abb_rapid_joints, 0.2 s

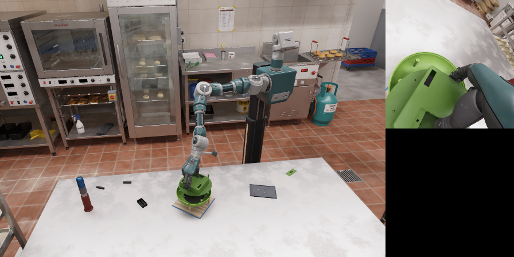R joints 67 97 -104 78 59 -28 66, 348 -705 114, 1 0 -100, 58 -82 0, 79, tips 15 2 125, 24 96 126, 6 96 125, -10 40 64, -21 40 57. Torso joints 751. Base. Camera 1355 -1088 1069, -81 31 -50, 37 93 -2
MoveAbsJ [66.6,96.7,-104.1,78.1,59.4,-28.1,65.6], vmax, fine, tool0;
g_MoveTo 78.6;
Set_thumb [14.7,2.2,125.3];
Set_index [23.7,96.1,126.4];
Set_middle [5.9,95.6,125.4];
Set_ring [-9.6,40.5,63.8];
Set_little [-21.4,39.6,57.2];
Set_torso [751.3];
Set_base [0.0,0.0,0.0];

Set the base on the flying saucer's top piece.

MoveAbsJ [66.6,96.6,-104.2,78.0,59.1,-27.9,65.9], vmax, fine, tool0;
g_MoveTo 61.5;
Set_thumb [15.7,17.4,125.2];
Set_index [23.6,89.3,126.8];
Set_middle [5.9,88.2,125.4];
Set_ring [-9.6,40.5,60.9];
Set_little [-21.3,39.6,56.1];
Set_base [0.0,0.1,0.0];
